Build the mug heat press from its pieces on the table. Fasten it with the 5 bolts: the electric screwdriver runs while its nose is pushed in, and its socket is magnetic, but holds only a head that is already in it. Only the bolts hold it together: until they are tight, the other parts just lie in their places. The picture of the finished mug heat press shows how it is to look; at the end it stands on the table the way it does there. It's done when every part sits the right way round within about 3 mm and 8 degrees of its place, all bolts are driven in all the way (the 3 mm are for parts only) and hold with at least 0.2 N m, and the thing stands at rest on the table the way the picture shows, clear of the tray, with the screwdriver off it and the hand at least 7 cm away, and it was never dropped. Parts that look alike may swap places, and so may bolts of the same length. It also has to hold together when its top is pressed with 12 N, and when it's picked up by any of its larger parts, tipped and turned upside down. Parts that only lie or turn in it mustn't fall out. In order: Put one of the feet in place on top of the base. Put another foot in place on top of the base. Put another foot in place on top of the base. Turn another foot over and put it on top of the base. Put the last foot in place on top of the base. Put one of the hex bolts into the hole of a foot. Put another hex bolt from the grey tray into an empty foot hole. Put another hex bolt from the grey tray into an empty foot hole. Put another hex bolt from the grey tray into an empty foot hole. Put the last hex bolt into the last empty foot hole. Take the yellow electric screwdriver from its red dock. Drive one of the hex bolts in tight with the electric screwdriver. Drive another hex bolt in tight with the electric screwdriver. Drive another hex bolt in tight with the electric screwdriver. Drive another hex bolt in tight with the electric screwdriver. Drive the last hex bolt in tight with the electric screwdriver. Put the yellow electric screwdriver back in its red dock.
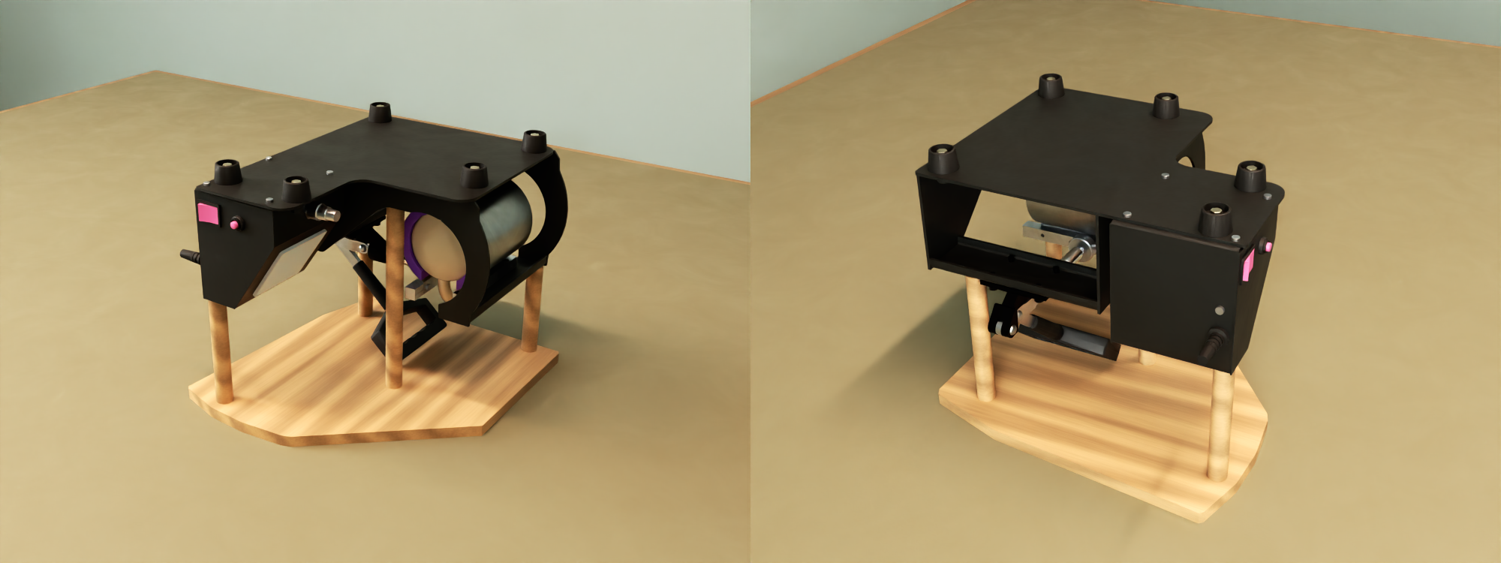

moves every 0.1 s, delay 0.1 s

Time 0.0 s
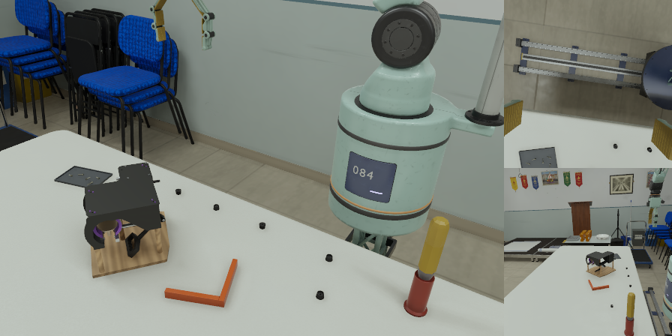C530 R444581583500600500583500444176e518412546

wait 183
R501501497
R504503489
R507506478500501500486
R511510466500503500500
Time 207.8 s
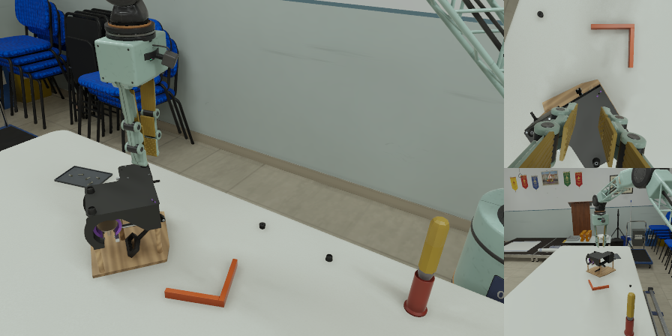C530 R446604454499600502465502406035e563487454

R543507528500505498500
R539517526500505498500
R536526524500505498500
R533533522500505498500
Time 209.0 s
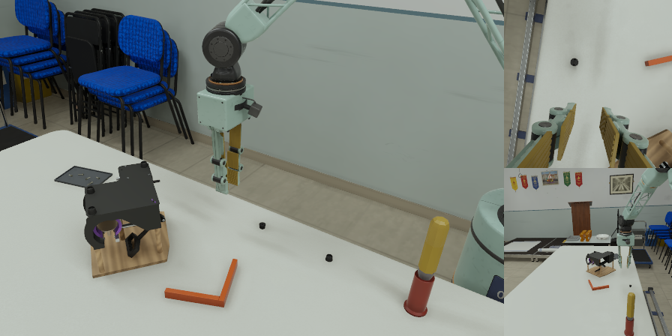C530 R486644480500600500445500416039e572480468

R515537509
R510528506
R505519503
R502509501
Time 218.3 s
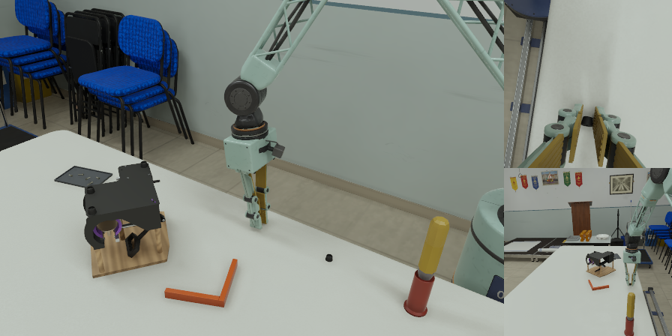C530 R504669479502600498443500418017e567484469

R500501500501500500500
R497500502494500489500
R495498503488500482500
R494498502484500478500
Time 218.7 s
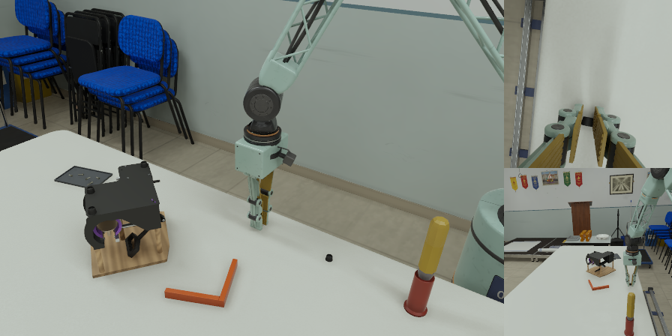C530 R504668479505600498443501418017e563488472

R495498503483500477500
R495499503483500478500
R496501503484500478500
R496502503484500478500
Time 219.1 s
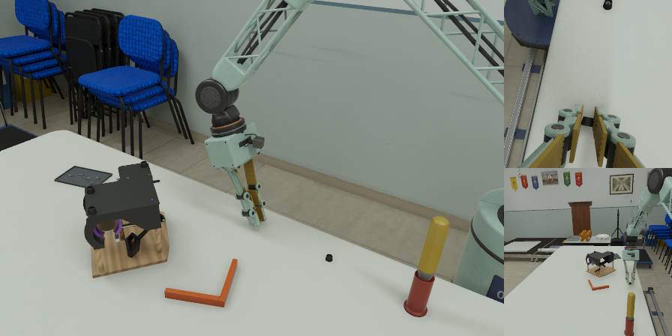C530 R501667480536590477444501417017e548508483

R496502504485500479500
R496503504485501480500
R496504503486501480500
R496505503486501480500
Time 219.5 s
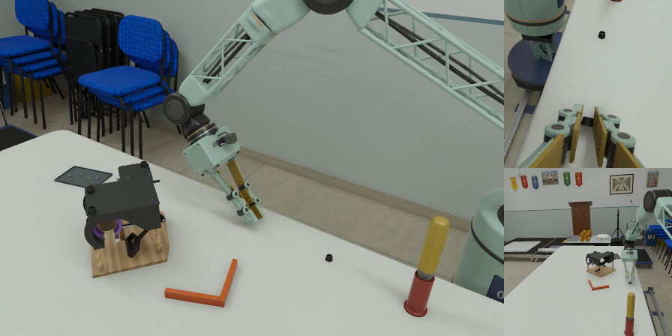C530 R499667481559571461444501417017e533533492

R496504503486500480500
R497504503488500483500
R498503502492501489500
R500502501496501494500
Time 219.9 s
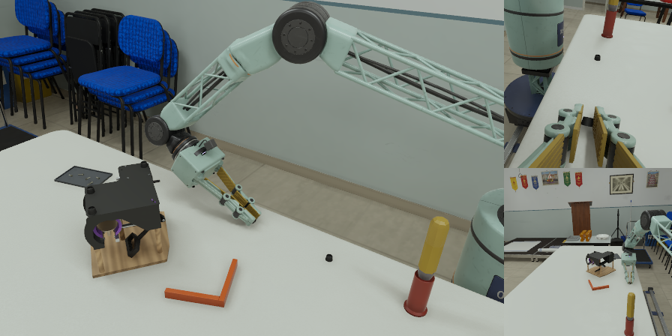C530 R497668483574548452445501417017e525558497

R501501501498500498517
hold
R501500500500500500500
hold
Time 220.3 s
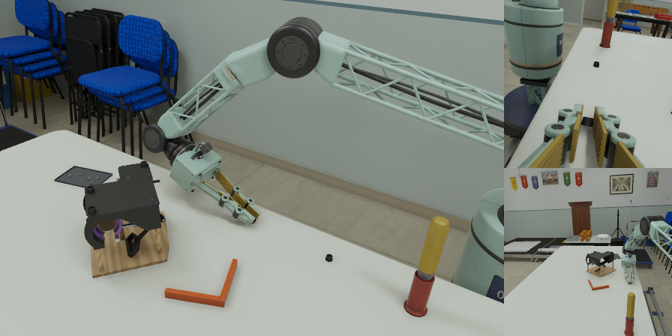C530 R497669483575544451445501417023e524560498

hold
hold
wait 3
R500499500502500503500
R500498499505500507500
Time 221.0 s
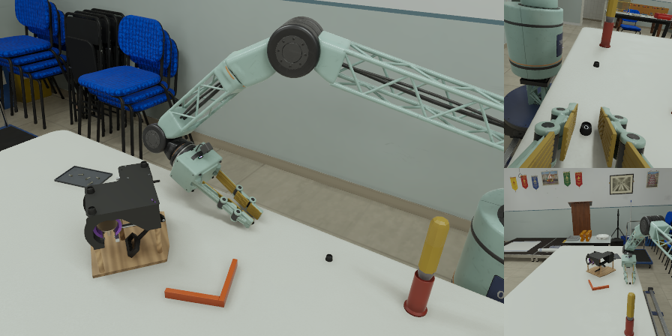C530 R497669483575544451444501417034e524558498

R501496499508500512500
R501497499512500517500
R501497500514500520500
R500497499515500521500
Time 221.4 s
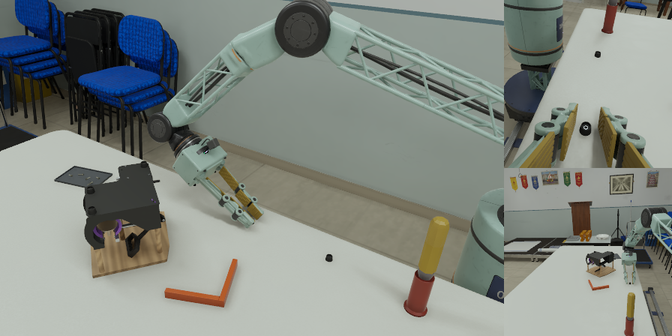C530 R498668482565562457444501417034e532537493

R500497500515499522500
R501497499516499523500
R501498500517500523500
R501499500517500524500
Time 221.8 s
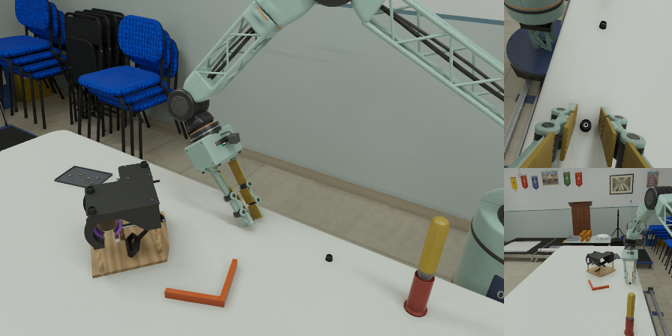C530 R499668482543586472444501417034e547510484

R500500500517500524500
R500500500517500523500
R500501500514499520500
R500500499511499515500
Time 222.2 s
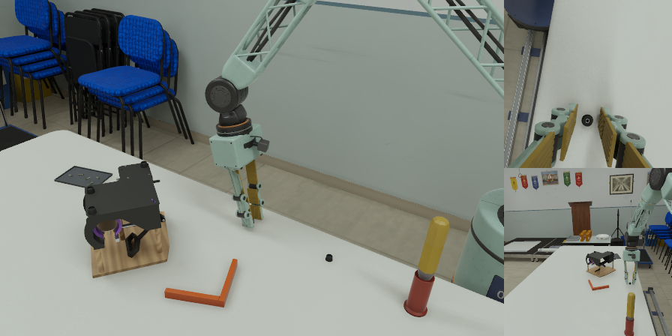C530 R499669482511599493443500418034e562489474

R499501500507500508500
hold
hold
hold
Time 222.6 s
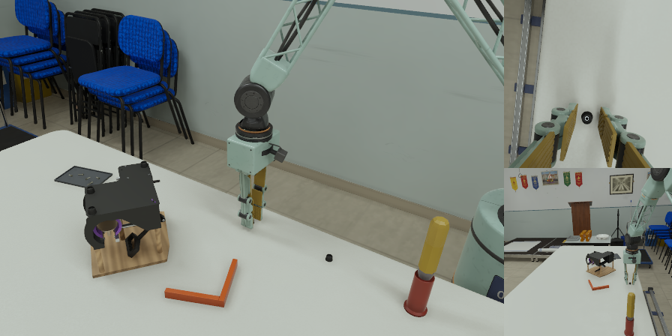C530 R499669482500600501444501417034e565486471

hold
hold
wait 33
R499500500
R498501502
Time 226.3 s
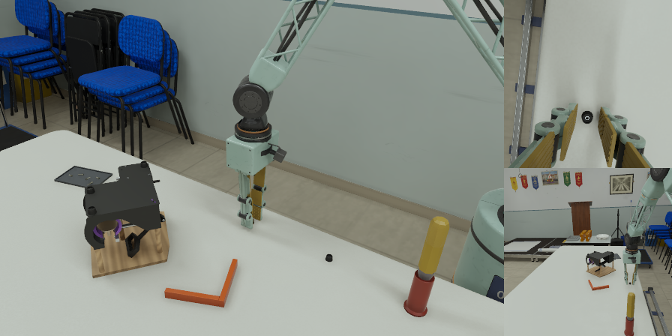C530 R499669482500600501444501417034e565487471

R498501502
hold
hold
R500500501500500500476
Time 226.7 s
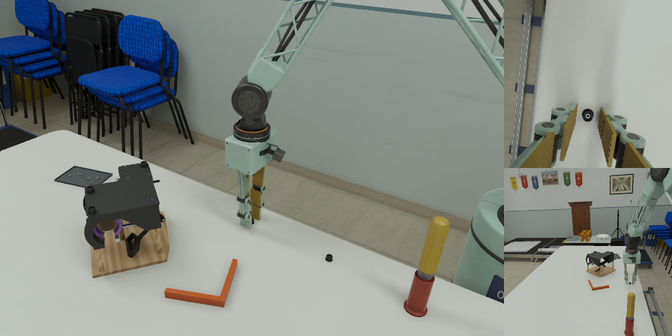C530 R498669482500600501444501417034e565487471

hold
R500500500
hold
hold
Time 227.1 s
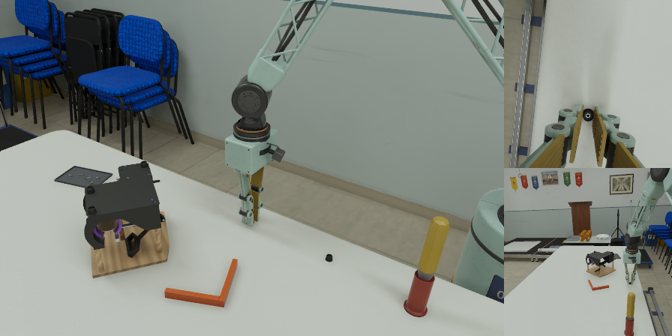C530 R498669482500600501444501417016e565487471

hold
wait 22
R500499500
R500492500
R499482500
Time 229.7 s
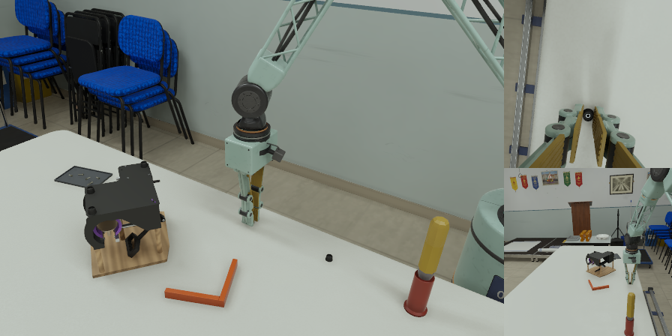C530 R498668482500600501444501417016e565486471

R496470498
R492460495500501500500
R489454493500502499500
R486452492500502499500
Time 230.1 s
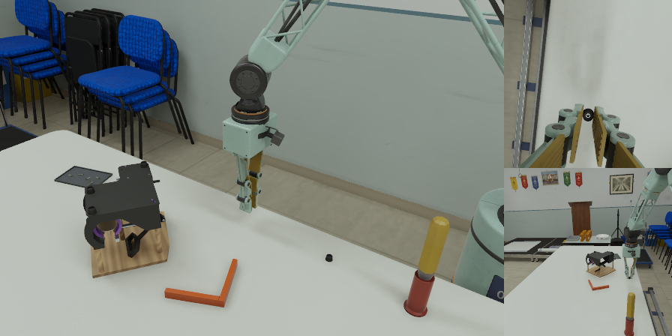C530 R496652481499600501442501418016e574479468

R484453490499502499500
R484452489499503499500
R482453489500503500500
R481453489500503500500
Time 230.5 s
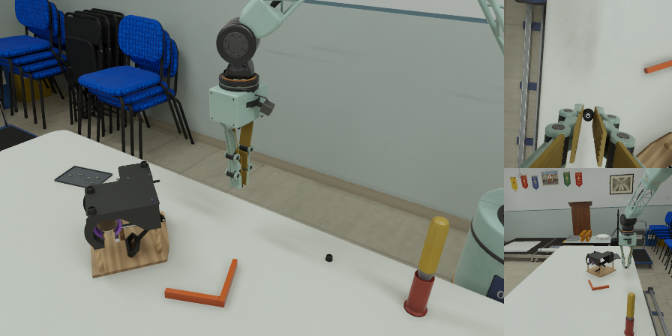C530 R489631476500600501439501421016e581473464

R479454488500503500500
R478454487499503499500
R475458485499503499500
R471462483499503500500
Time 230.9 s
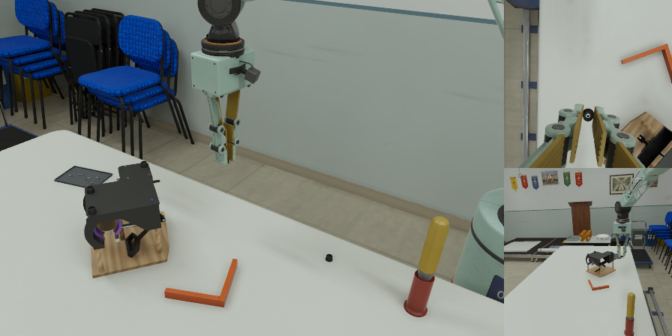C530 R480612471500600501436501424016e583471461

R466474479500503500500
R460486475500504500500
R455500473500504500500
R456508473499503501500
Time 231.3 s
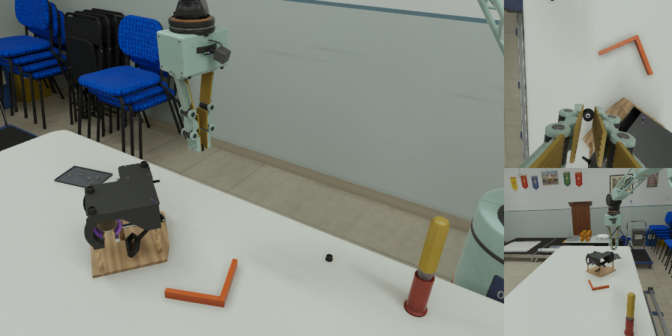C530 R464604461502600502431502427016e573478456

R457516474499502502500
R458520475499502502500
R462524477500502502500
R469525481
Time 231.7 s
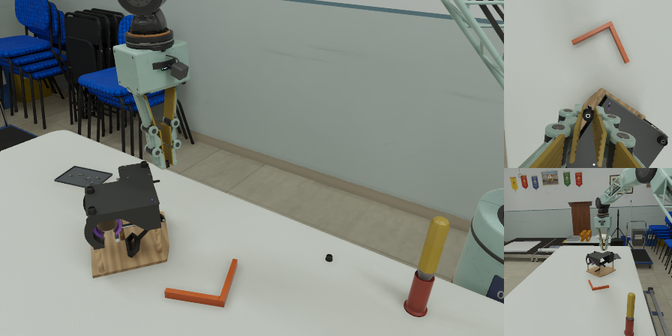C530 R447611451503600502429503430016e558492451

R480523487
R490520494
R497512499499501502500
R499505500
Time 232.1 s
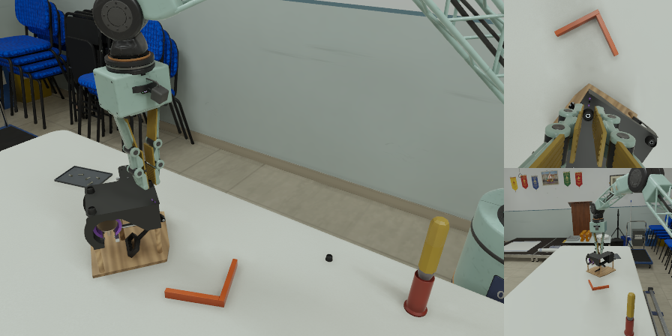C530 R441619447501600501429502430016e553497450

hold
hold
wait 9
R501501499
R503506497
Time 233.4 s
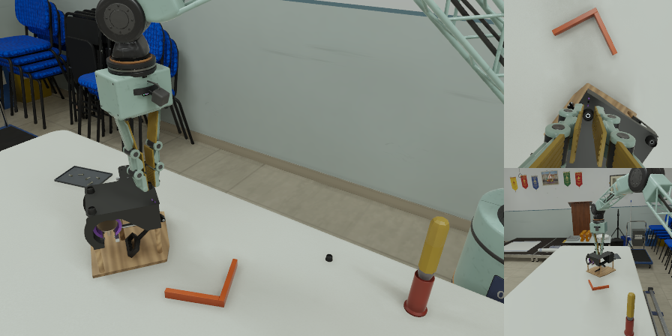C530 R441619447501600501428501430016e553497450

R505510495
R505513495
R504513497
R502510498
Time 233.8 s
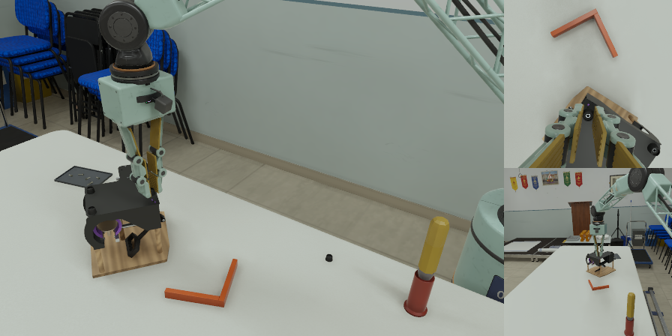C530 R443624445501600501428501430016e553497449

R500506499
R500503500
R500504500500498500500
R500503499500492501500
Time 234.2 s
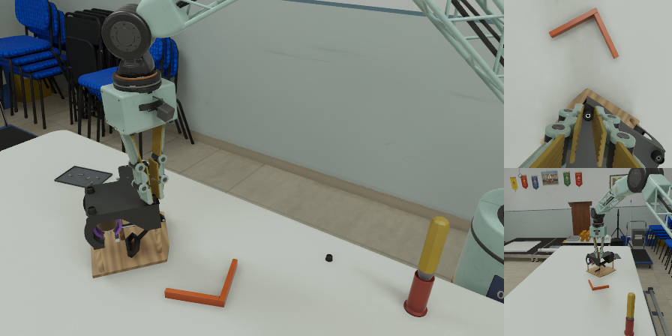C530 R443626445501600501429501430016e553497449

R500504499500490501500
R500504499500499500500
R500503500499510499500
R500502500500516499500
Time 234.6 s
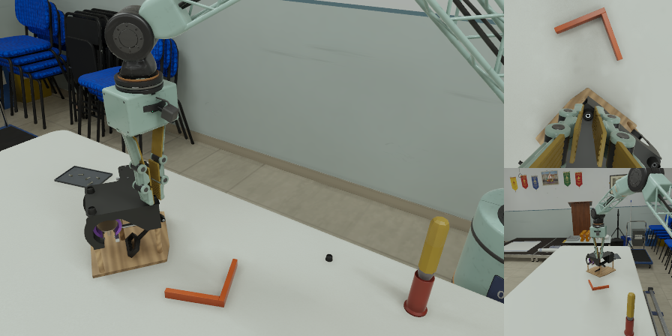C530 R444627445500600501432501427016e553497449

R500501500500514500500
R501501500500502501500
R500501501500490501500
R500501501500485500500
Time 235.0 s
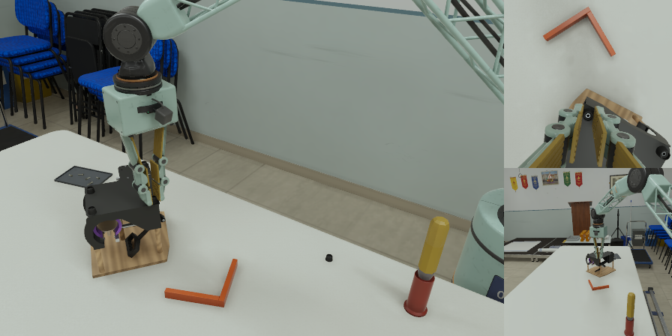C530 R444627445500600501425500434016e553496449

R499501500500487499500
R499501500500498499500
R499502500500509500500
R499501500500515501500
